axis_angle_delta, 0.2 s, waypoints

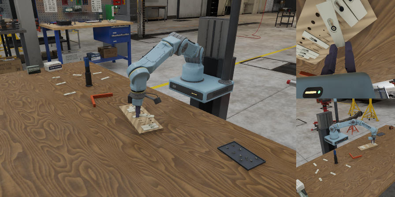R 716 243 66, 1 -2 -100, 72 69 -1, 19. Base. Camera 1269 994 551, -58 -71 -40, -78 63 0

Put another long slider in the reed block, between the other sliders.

position: 0.1 -0.1 -0.3; rotation: 0.00 0.00 1.00 9.0; gripper: 1.3
base: 0.0 0.1 0.0
